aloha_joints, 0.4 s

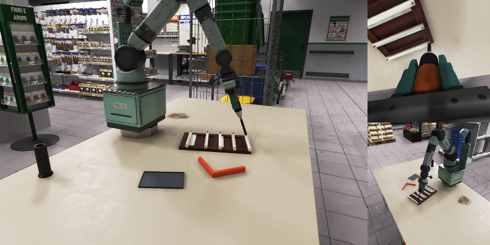R joints -14 36 3 117 1 10 8, 473 114 172, 28 12 -95, -13 99 8, 36. Camera 700 -980 450, -39 86 -32, 91 41 0
[-0.239, 0.626, 0.052, 2.037, 0.011, 0.172, 0.142, 0.38]

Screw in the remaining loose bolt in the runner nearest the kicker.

[-0.258, 0.603, 0.034, 1.979, 0.009, 0.329, 0.151, 0.02]
